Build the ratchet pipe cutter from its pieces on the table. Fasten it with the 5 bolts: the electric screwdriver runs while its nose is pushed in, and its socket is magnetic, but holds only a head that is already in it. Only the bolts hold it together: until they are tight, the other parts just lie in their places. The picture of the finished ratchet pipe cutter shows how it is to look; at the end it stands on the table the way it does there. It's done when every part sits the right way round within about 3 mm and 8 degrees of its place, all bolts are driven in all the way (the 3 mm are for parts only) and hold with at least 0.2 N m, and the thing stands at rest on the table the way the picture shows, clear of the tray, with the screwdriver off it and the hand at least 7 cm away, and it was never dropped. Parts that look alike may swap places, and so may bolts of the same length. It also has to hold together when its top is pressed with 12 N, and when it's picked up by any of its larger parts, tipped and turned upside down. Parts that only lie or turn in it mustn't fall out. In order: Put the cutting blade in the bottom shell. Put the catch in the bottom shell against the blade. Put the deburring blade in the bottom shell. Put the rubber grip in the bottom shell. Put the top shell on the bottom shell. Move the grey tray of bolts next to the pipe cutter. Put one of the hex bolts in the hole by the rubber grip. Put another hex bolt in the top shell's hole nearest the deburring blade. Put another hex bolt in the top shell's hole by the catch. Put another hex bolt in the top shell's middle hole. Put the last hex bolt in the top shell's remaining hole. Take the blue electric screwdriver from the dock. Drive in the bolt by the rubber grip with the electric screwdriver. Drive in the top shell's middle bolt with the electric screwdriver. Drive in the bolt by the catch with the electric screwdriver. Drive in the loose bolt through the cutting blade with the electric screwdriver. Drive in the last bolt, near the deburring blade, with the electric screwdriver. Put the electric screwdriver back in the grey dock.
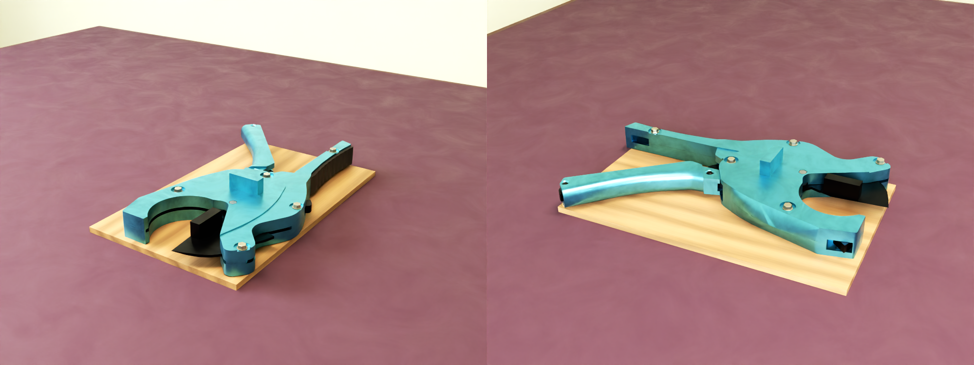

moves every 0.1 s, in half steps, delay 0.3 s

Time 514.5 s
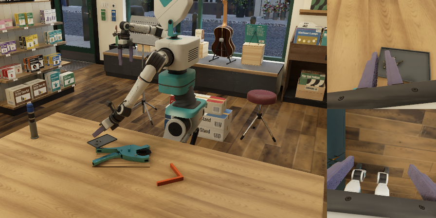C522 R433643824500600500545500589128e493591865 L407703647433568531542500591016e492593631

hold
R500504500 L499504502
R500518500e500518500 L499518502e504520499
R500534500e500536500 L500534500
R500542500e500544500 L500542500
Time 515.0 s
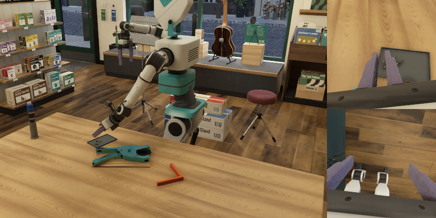C522 R433643824500600500545500589128e493591865 L407703647433568531542500591016e492593631

R500536500 L500536500
R500526500e500526500 L500524500e500526500
hold
L500502500
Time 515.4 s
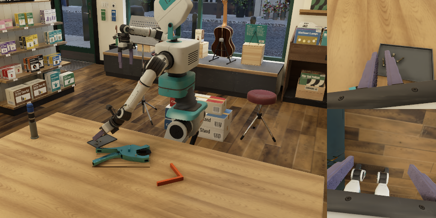C522 R433649824500600500545500589128e493597865 L407709647433568531542500591016e492600631

hold
hold
hold
hold
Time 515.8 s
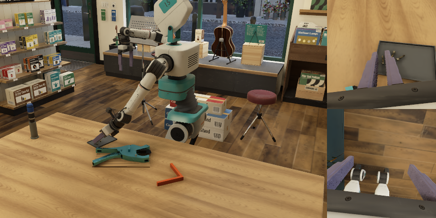C522 R433653824500600500545500589128e493601865 L406712647433568531542500591016e493603631

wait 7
L500500500500500500503
L500504500
L500510500500502500497
L502514501
L502518501
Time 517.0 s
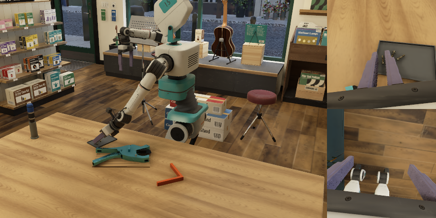C522 R433653824500600500545500589128e493601865 L407712647433568531542500591017e493603631

L500516500
L500512500
L499506502
hold
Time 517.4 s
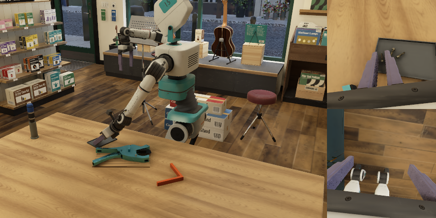C522 R433653824500600500545500589128e493601865 L407715647434568532543500590013e492606630

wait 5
L503504497
L506504495
L506504495
hold
